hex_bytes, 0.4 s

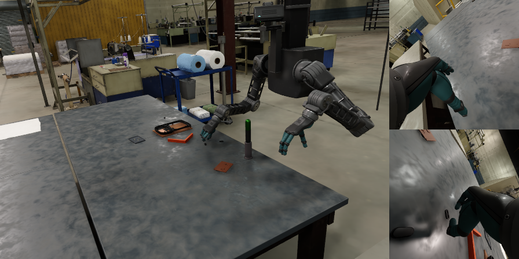R 14 746 1718, -41 90 12, -54 -14 -83, 16, tips 17 25 107, 17 69 108, 7 43 74, -10 40 66. L 377 546 1117, 0 100 0, 95 0 32, 96, tips 15 12 123, 21 -106 124, 4 -106 125, -13 -107 122. Base. Camera 772, -3 36 93, 100 8 0

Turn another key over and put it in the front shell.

7DF7E9815920921B04EAB8018477EF8077B17E28008007E58008007DF800800800800800800000800800800800800800800800800800800800800800800
